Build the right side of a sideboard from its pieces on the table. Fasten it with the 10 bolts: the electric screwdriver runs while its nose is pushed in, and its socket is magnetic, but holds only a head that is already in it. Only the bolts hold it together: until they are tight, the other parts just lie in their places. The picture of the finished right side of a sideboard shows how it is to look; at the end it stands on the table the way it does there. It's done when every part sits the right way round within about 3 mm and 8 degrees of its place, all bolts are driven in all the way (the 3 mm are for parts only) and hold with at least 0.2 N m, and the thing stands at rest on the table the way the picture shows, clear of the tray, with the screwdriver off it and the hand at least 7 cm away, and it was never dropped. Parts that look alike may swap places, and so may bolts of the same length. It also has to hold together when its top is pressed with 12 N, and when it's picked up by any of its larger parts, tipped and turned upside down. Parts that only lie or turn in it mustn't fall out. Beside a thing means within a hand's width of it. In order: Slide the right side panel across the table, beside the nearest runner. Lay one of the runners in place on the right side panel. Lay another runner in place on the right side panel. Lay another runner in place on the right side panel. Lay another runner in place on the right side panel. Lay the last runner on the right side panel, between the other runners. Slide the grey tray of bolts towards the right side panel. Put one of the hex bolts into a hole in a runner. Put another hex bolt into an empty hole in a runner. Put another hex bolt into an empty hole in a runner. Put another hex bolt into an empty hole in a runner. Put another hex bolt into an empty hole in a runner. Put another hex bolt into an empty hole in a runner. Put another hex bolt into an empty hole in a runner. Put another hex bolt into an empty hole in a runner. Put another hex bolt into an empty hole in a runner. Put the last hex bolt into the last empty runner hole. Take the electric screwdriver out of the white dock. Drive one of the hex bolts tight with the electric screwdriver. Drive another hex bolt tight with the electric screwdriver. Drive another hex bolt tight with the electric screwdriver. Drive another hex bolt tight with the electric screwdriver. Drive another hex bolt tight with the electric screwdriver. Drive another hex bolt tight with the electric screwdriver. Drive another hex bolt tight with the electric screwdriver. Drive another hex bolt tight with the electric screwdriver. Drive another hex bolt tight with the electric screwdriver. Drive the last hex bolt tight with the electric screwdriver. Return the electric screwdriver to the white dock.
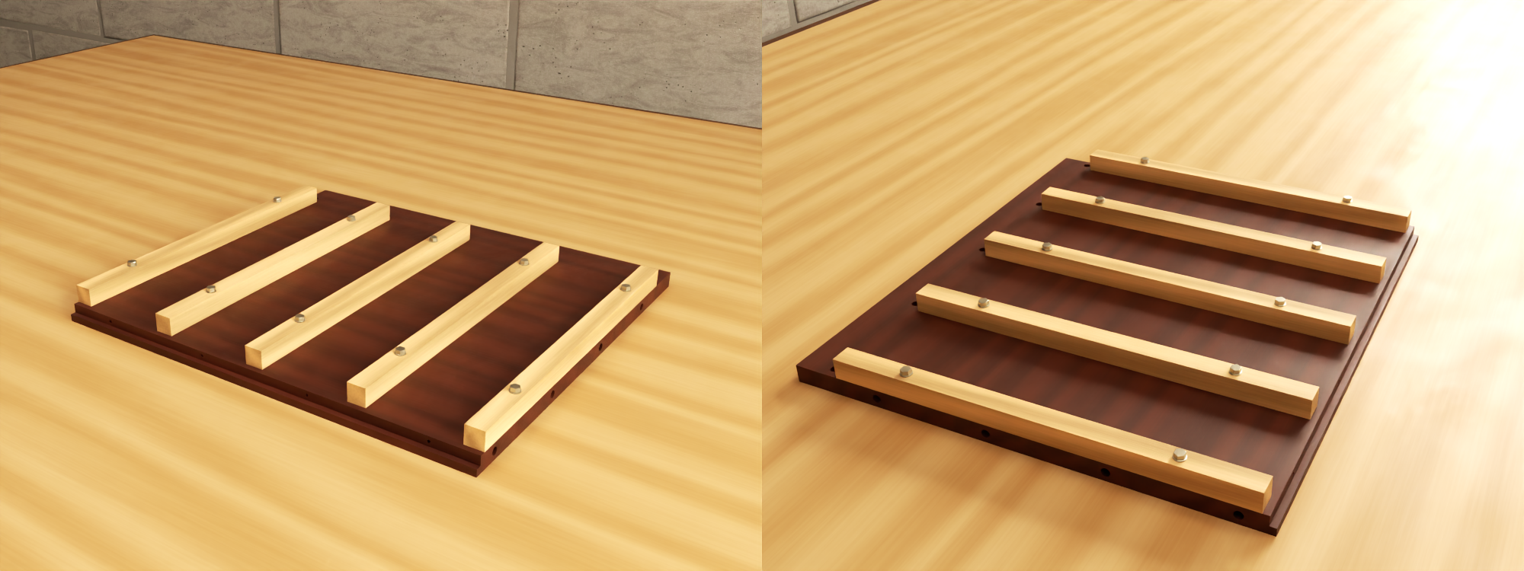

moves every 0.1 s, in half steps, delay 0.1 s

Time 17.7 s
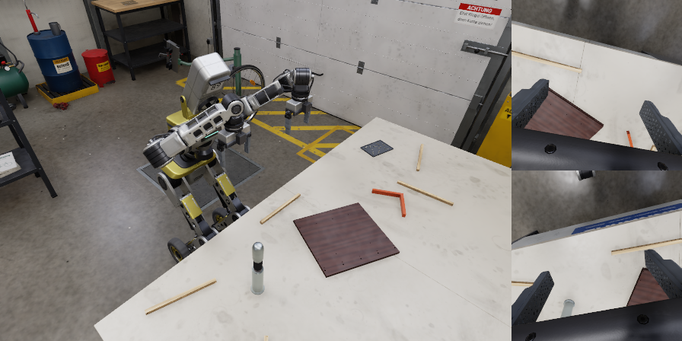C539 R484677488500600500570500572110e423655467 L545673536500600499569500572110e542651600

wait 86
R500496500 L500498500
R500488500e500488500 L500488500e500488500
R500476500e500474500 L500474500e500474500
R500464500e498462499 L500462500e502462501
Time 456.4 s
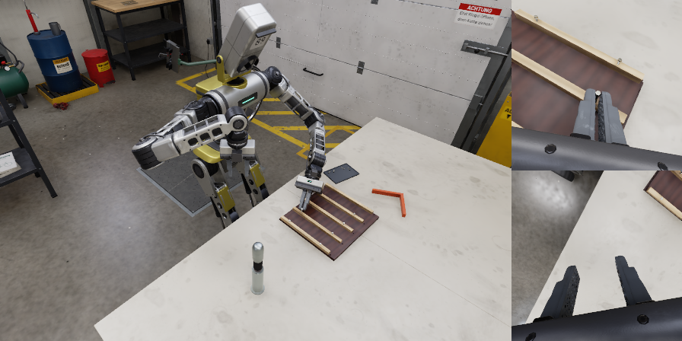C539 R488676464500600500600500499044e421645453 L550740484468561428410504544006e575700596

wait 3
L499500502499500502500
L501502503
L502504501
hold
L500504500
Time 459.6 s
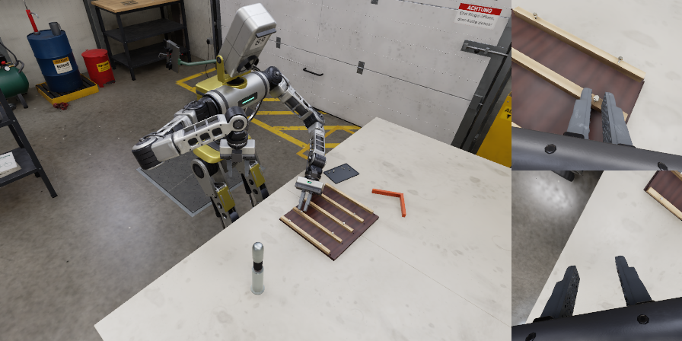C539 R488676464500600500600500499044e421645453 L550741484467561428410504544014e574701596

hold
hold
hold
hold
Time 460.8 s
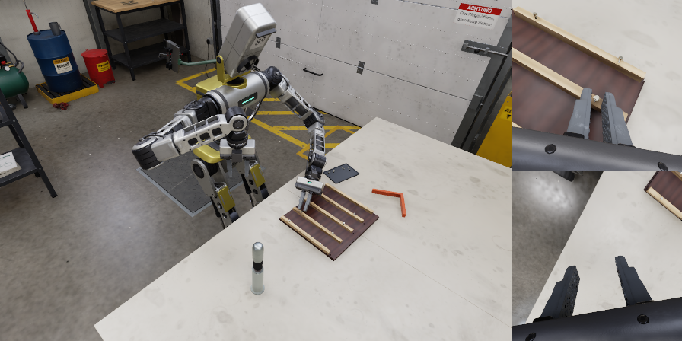C539 R488676464500600500600500499044e421645453 L550741484467561428410504544014e574701596

hold
hold
hold
hold
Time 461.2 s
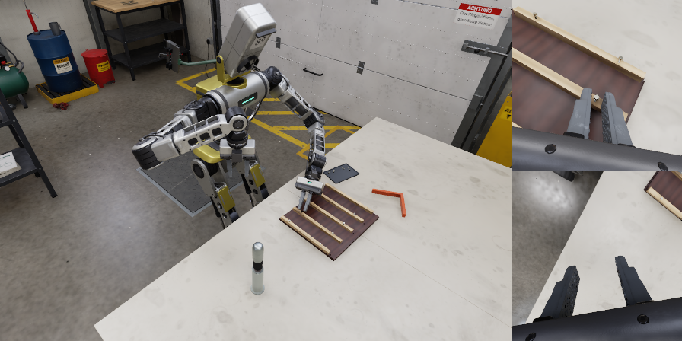C539 R488676464500600500600500499044e421645453 L550741484467561428410504544014e574701596

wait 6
L502494501
L502480504e512488503
L508464513502500497503
L516456530511500491500
L529460550523502484500
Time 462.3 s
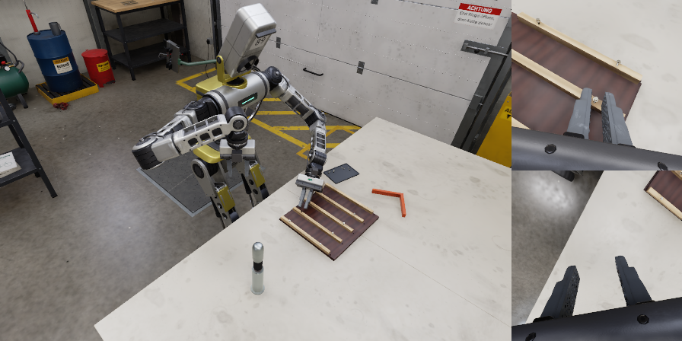C539 R488676464500600500600500499044e421645453 L551737486468562428410504544014e576699597

L544480572536506474500
L552498585546508466503
L557504588551508462495
L559504592553508463500
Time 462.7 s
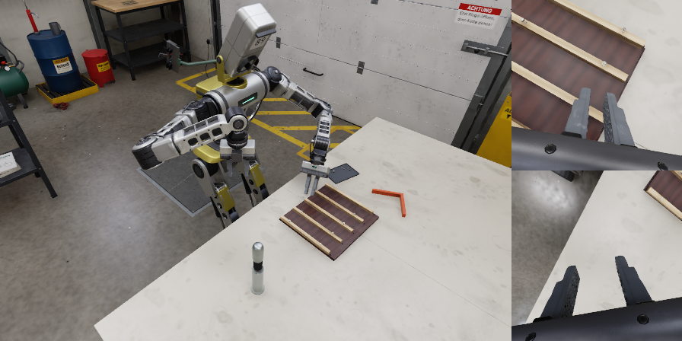C539 R488676464500600500600500499044e421645453 L560731500479582447413509548017e584688600

L559502596555508467500
L558502601556510470500
L559502599556510470500
L559500599556510470500
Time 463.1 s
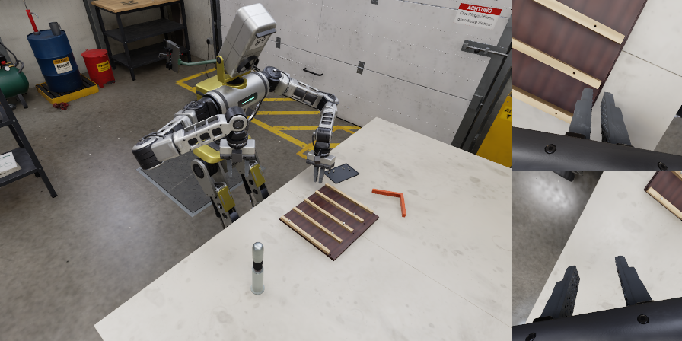C539 R488676464500600500600500499044e421645453 L574732524503599489419509558012e589676600

L562496598558510471500
L560496595558510474500e508468484
L555502587560510475500e507458471
L548514572552508479500e505456467
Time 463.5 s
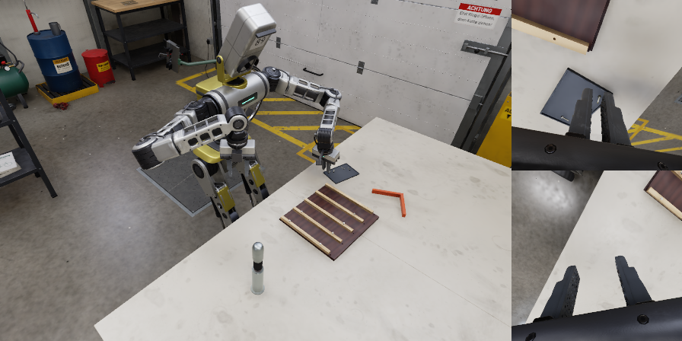C539 R488676464500600500600500499044e421645453 L587731544524593530425498566012e591669597

L535530549532504488500e502470475
L519542529515502495500
L508540513
L502532504
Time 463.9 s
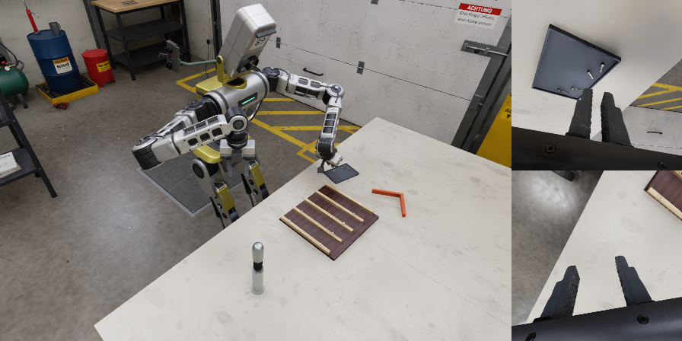C539 R488676464500600500600500499044e421645453 L593736554532582547426490567012e591666594

L500516500
hold
hold
hold
hold
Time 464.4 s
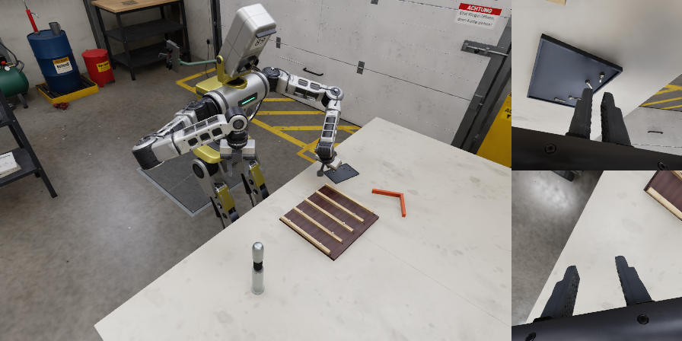C539 R488676464500600500600500499044e421645453 L593740554532582547426490567012e591668593

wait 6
L499504502
L498514506
L499524509
L500526507
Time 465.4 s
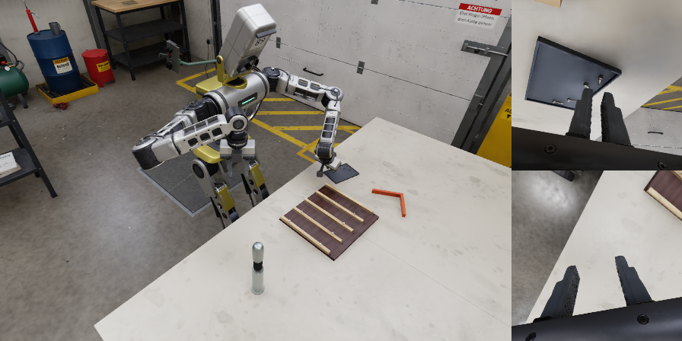C539 R488676464500600500600500499044e421645453 L593742555532582547426490567012e591668593

L501522503
L500514500
L500510500
L500508500
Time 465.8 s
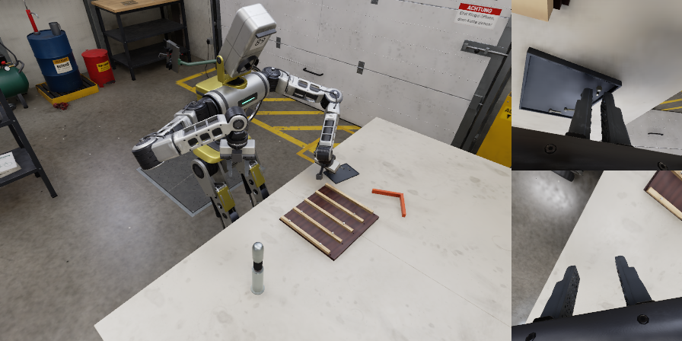C539 R488676464500600500600500499044e421645453 L593747556532582547426490567012e590671593

L500508500
hold
hold
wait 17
L500504500500500500488
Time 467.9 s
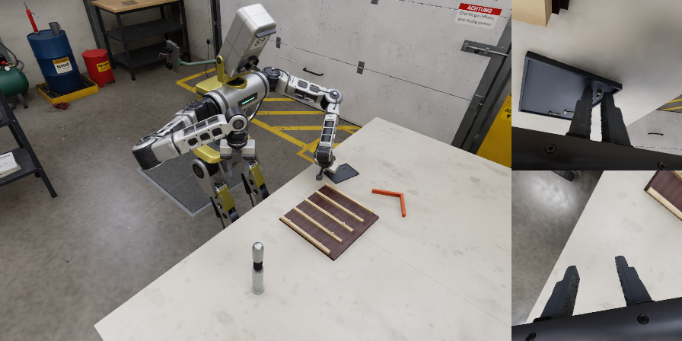C539 R488676464500600500600500499044e421645453 L593747556532582547426490567012e590671593

hold
hold
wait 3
L499502502
L499490502
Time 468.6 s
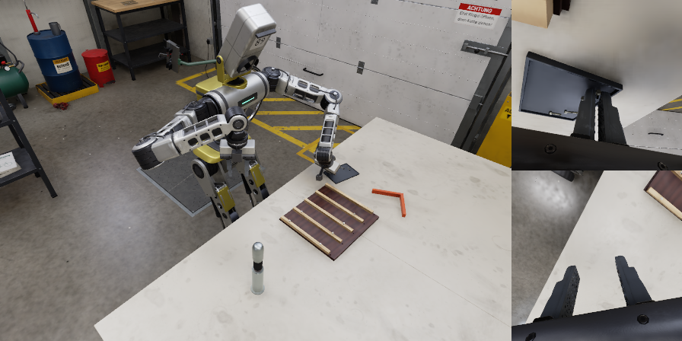C539 R488676464500600500600500499044e421645453 L593747555532582547426490567006e590671593

L500474500
L506450494497498501500
L512436486493498500500
L519446467472492498500
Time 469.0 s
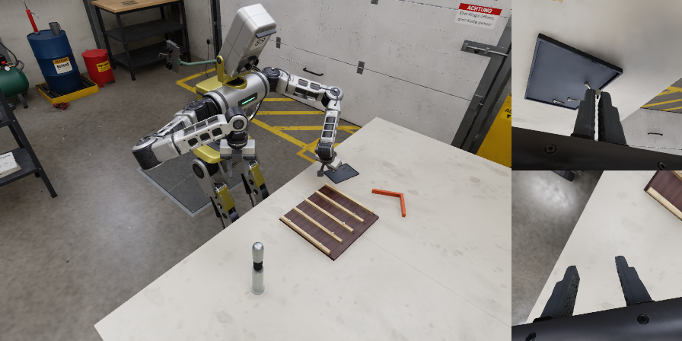C539 R488676464500600500600500499044e421645453 L594740555532583546426491566006e591668594

L526468450449484497500
L532486437438478500500
L535494429433476504500
L537496426432476508500
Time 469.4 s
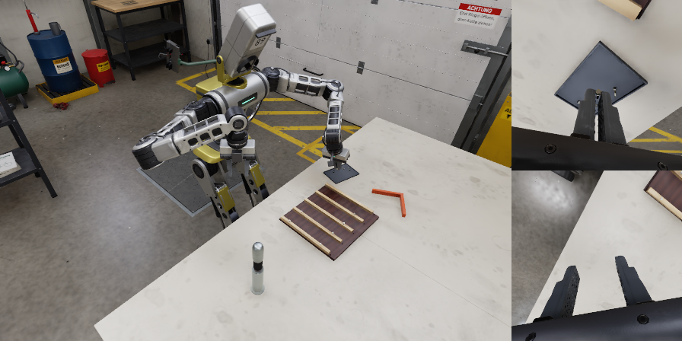C539 R488676464500600500600500499044e421645453 L600734543528594516418515555006e593664603

L537494426433476511500
L537492426434476516500e496510538
L534492427435476522500
L534490427437478526500
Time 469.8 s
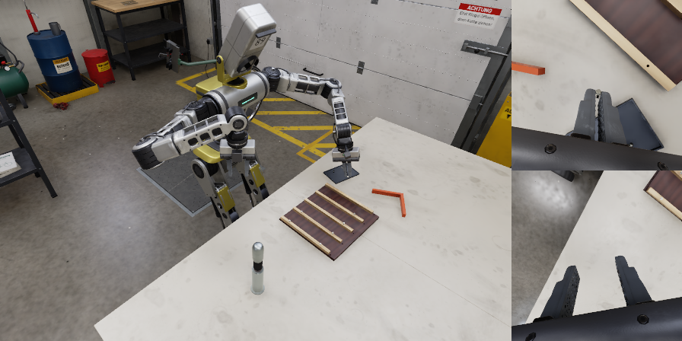C539 R488676464500600500600500499044e421645453 L608732527520594473408528527006e592666612

L534492427438480529500
L531494432440482532500
L525498440444484535500
L523510448459488526500
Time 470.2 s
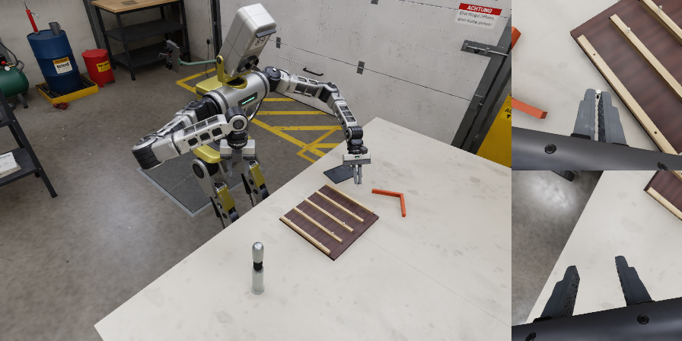C539 R488676464500600500600500499044e421645453 L615730511505573432400509502006e590675615

L520524456477494513500
L510532466
L504534479
L501522488500498500500
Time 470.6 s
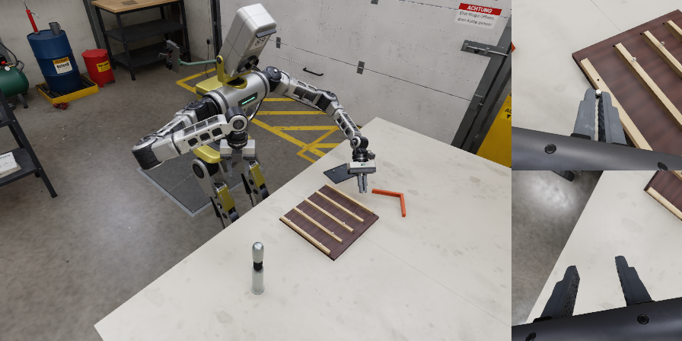C539 R488676464500600500600500499044e421645453 L618735504503566425400503499006e588681609

hold
hold
hold
hold
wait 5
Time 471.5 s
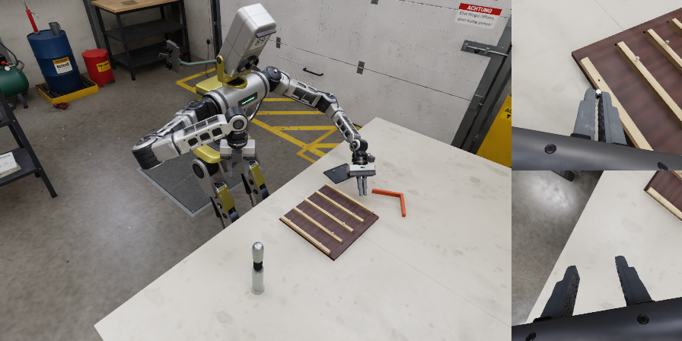C539 R488676464500600500600500499044e421645453 L618737503504566425400503498006e587682607

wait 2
L501500498
L499500490499500497500
L498500477
L498502467499500494500
L498506463499500490500
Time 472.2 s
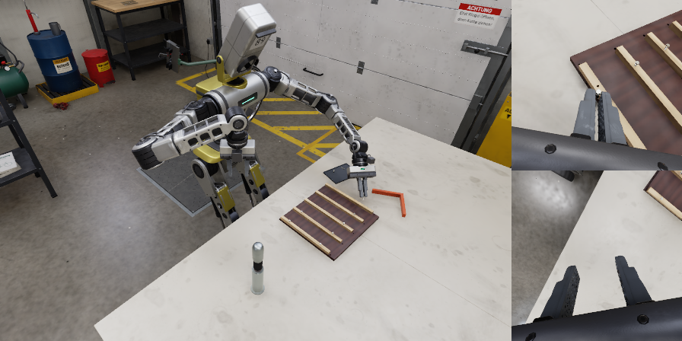C539 R488676464500600500600500499044e421645453 L618738498505566425400506498006e587683604

L499510473
L499514487
L499512497
hold
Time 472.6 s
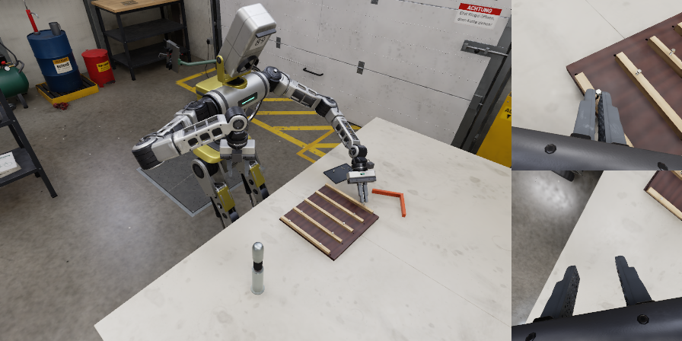C539 R488676464500600500600500499044e421645453 L617740495507565425400509498006e586684600

hold
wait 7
L503500499
L504502498
L501504498
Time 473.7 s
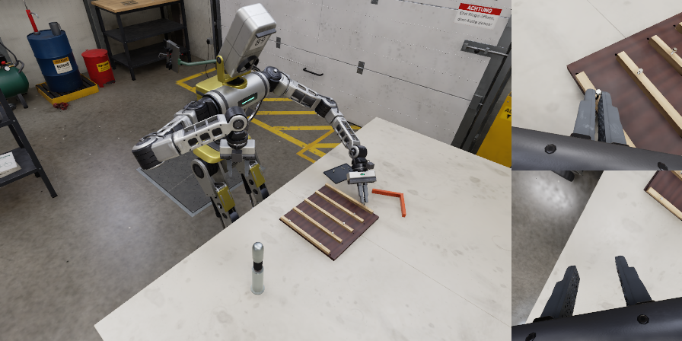C539 R488676464500600500600500499044e421645453 L618740495507565425400509498006e586684600

L500504500
L500504500
hold
L500504500
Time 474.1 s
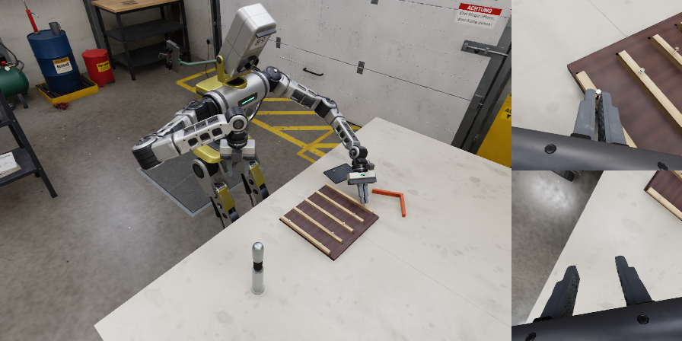C539 R488676464500600500600500499044e421645453 L618741494507565425400509498006e586684599

L500504500
L500504500
hold
hold
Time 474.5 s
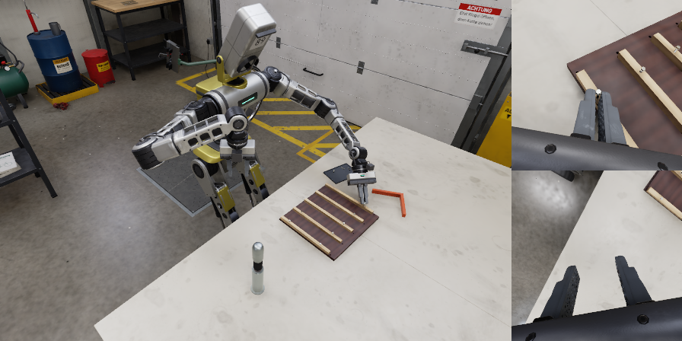C539 R488676464500600500600500499044e421645453 L618742494507565425400509498006e586685599

hold
hold
hold
hold
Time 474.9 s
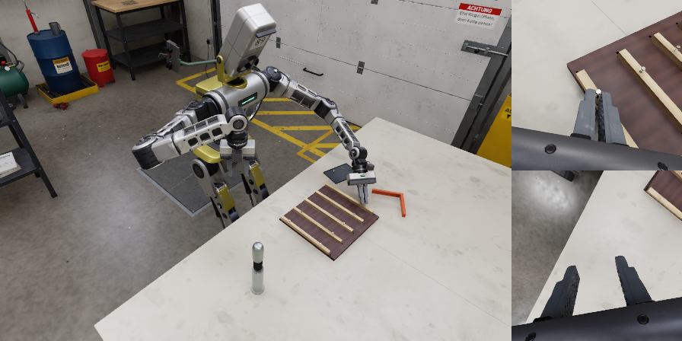C539 R488676464500600500600500499044e421645453 L618742494507565425400509498006e586685599

hold
hold
hold
L500500500500500500514
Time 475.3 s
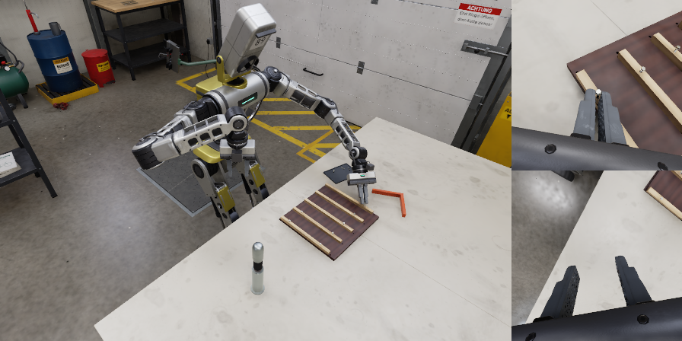C539 R488676464500600500600500499044e421645453 L618742494507565425400509498006e586685599

L500500500500500500508
hold
hold
hold
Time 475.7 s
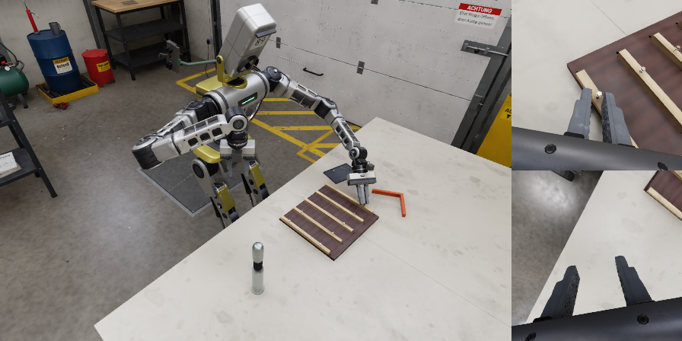C539 R488676464500600500600500499044e421645453 L618742494507565425400509498014e586685599

L499498502
L499496502
hold
hold
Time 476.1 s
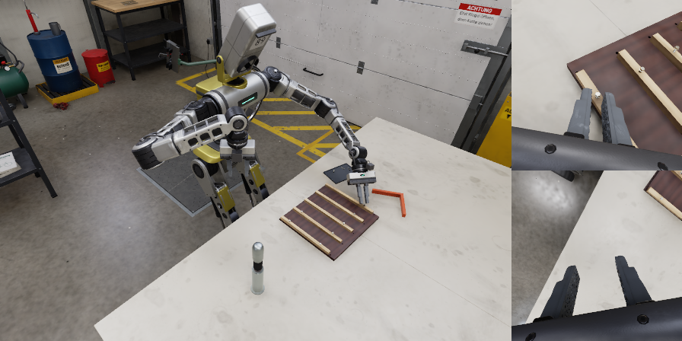C539 R488676464500600500600500499044e421645453 L618741495507565425400509498014e586684599

hold
hold
hold
hold
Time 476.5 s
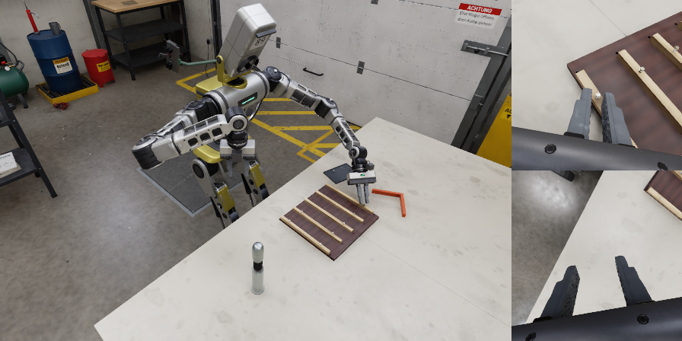C539 R488676464500600500600500499044e421645453 L618741495507565425400509498014e586684599

hold
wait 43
L501488503
L498472506500500500503
L494460520508500498500
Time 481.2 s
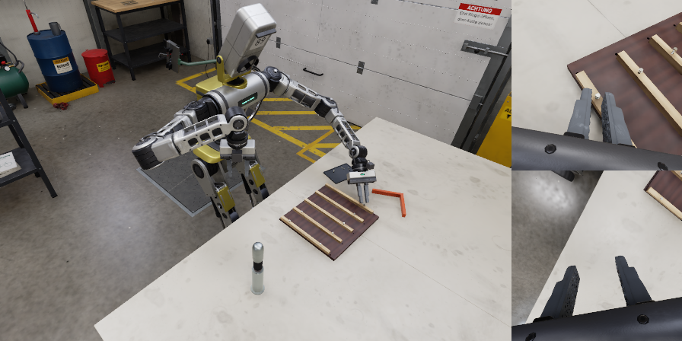C539 R488676464500600500600500499044e421645453 L618739495507565425400509498015e586684600

L488454540519502496495
L480468563537504491500
L474490583555504489500
L472502597565504488500
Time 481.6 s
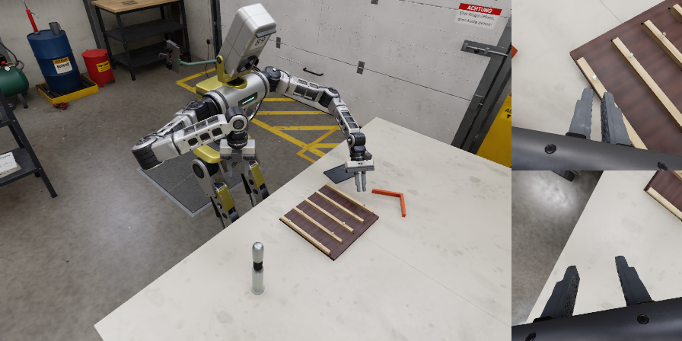C539 R488676464500600500600500499044e421645453 L614732506510579439401514502012e590675606

L470506603567506489500
L472506604569508490500e508460488
L472506604571508494500
L469504604570508496500
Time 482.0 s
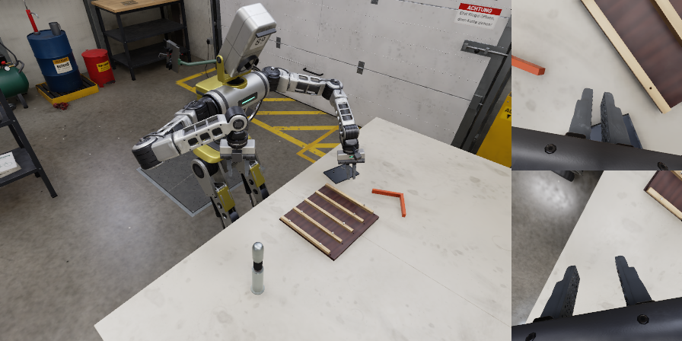C539 R488676464500600500600500499044e421645453 L608732528515597484403518514012e593665608

L467500605570510499500
L469500597568510502500
L472504587567508504500
L476518566550504504500
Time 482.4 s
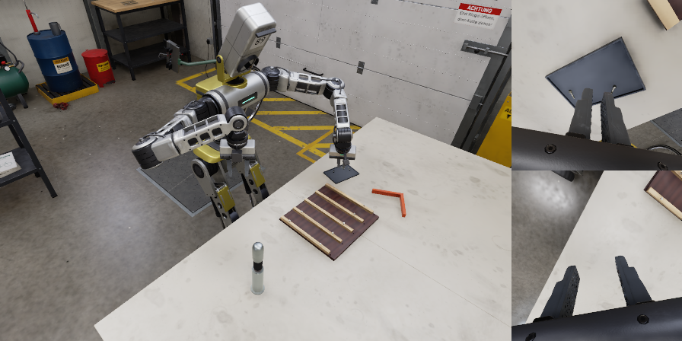C539 R488676464500600500600500499044e421645453 L602732549516593532404508526012e593661602

L484536542527502503500
L490544522511502502500
L494540508
L497526501
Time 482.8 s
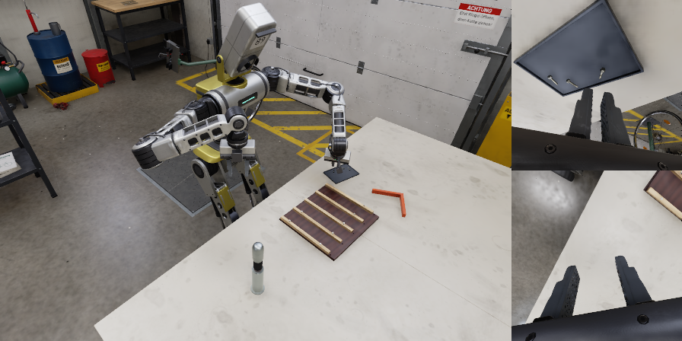C539 R488676464500600500600500499044e421645453 L599740557515586548404501529012e592665598

hold
L500502500
hold
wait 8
L500502500500498500500
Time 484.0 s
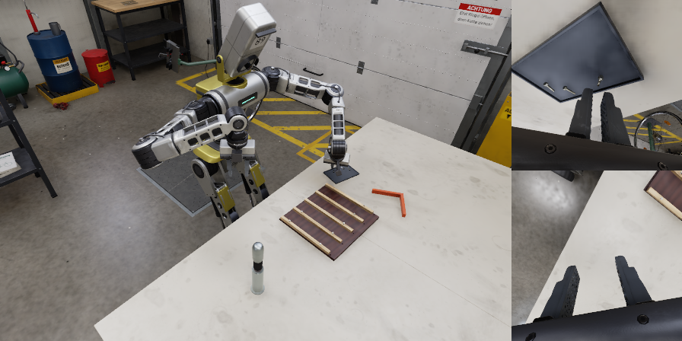C539 R488676464500600500600500499044e421645453 L599742557515586548404501529012e592666597

L500512500500494500500
L498520499500492500500
L498522499
L500520500500498500500
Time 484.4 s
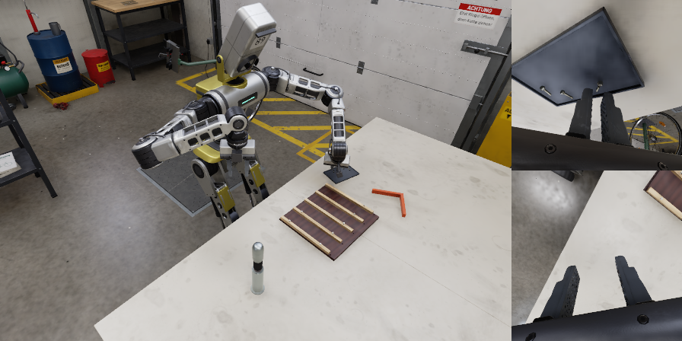C539 R488676464500600500600500499044e421645453 L598745557513586549403501525012e591668597

L502516501
L500510500
L500508500
L500506500
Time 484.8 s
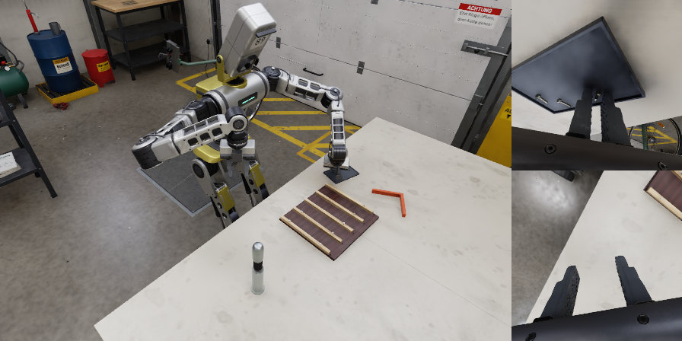C539 R488676464500600500600500499044e421645453 L598748557513586549403501525012e591670596

hold
hold
hold
hold
hold
hold
hold
hold
hold
L500502500
hold
L500500500
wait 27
L500500500500500500488
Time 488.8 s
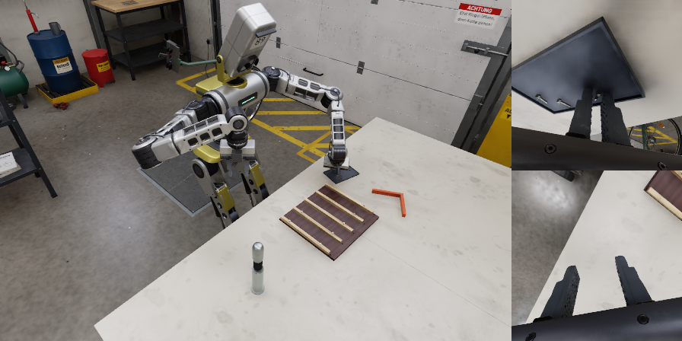C539 R488676464500600500600500499044e421645453 L598748557513586549403501525012e591670596

hold
hold
hold
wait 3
L502488501
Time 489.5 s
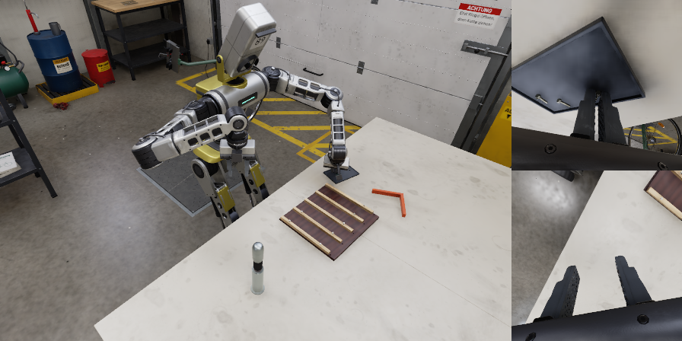C539 R488676464500600500600500499044e421645453 L598748557513586549403501525006e591670596

L500472500
L497452493
L491436485498500503500
L480446468483504515500
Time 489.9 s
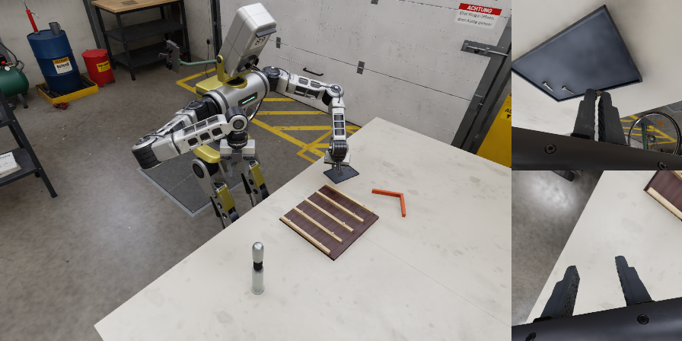C539 R488676464500600500600500499044e421645453 L598740556513587548403501525006e592667597

L470470451463510531500
L464488438451512537500
L459496428449512538500
L458496422445512536500e500510529
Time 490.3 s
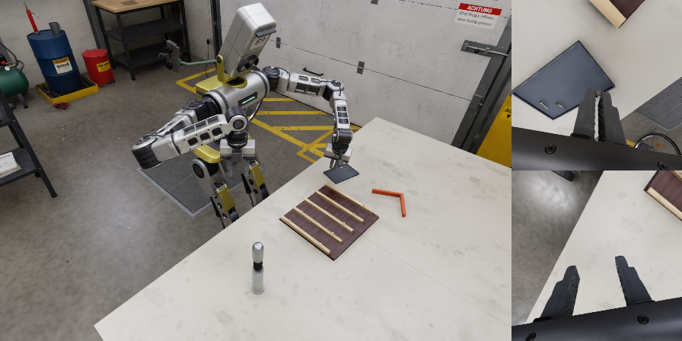C539 R488676464500600500600500499044e421645453 L592734545495598522406488533006e593664603

L460494423442514534500
L460490423441514531500
L457486424441512528500
L459486425440510525500
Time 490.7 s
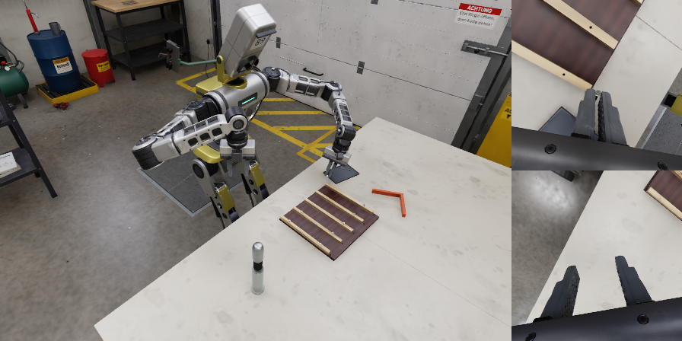C539 R488676464500600500600500499044e421645453 L582732528472594482414484549006e592668608

L459486428439510524500
L463490432440508522500
L468498440442506519500
L473512451458504513500
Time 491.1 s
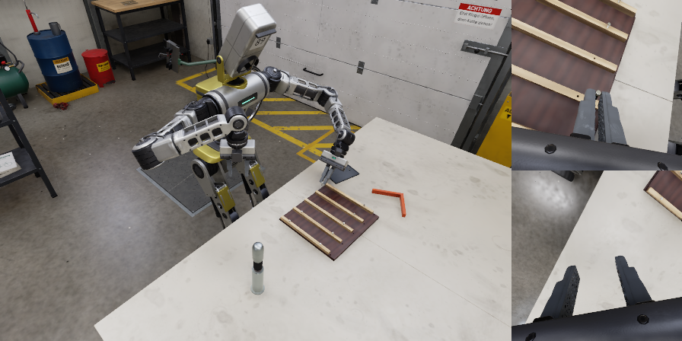C539 R488676464500600500600500499044e421645453 L574730512455571446420495560006e589677612

L478526457477502506500
L483530467
L488530482
L493520493
